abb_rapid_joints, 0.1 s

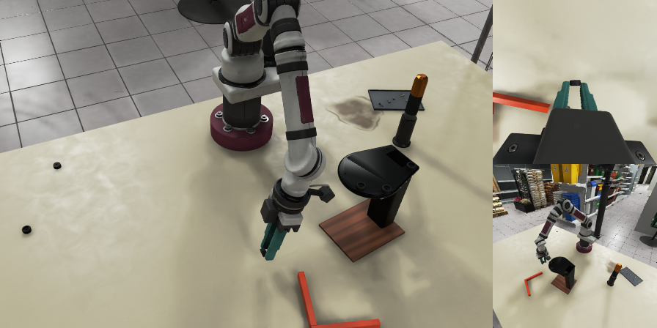R joints 10 45 96 -32 48 92, 418 -132 50, -3 -22 -97, -98 17 -1, 18. Camera 937 -445 871, -65 32 -69, 42 91 2
MoveAbsJ [10.4,44.5,95.8,-32.3,48.0,92.2], vmax, fine, tool0;
g_MoveTo 17.8;

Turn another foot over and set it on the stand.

MoveAbsJ [14.9,37.6,98.8,-13.9,50.9,72.2], vmax, fine, tool0;
g_MoveTo 14.0;
